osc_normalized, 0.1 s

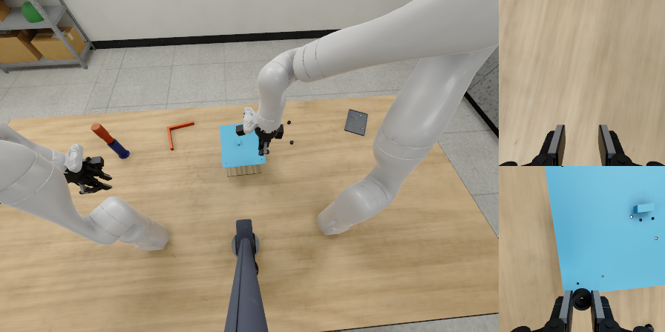R 306 -85 183, 0 8 -100, 100 -8 0, 16. L 242 485 138, 6 -27 -96, -98 -22 0, 31. Camera -96 -5 807, 47 -4 -88, -8 -100 0

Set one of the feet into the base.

[-0.007, -0.009, -0.039, -0.015, -0.006, -0.004, 0.84, -0.026, 0.137, -0.026, 0.044, 0.008, 0.059, 0.28]
